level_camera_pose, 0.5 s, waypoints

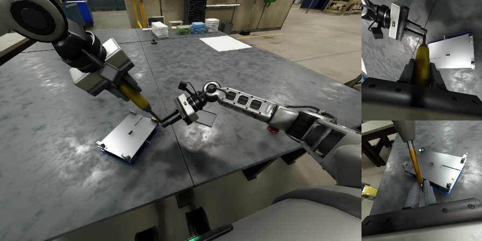R -63 358 325, -84 47 -28, -32 0 95, 13. L -139 203 299, 24 88 40, -79 42 -45, 34. Base. Head -18 47. Camera 461, 0 73 68, 100 0 0
R484589331416547472468500595013 L465551325524588540421542455034 B500500500 E500500

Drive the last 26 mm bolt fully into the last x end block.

R492588333419550470465499594019 L454549344504594534414521453000
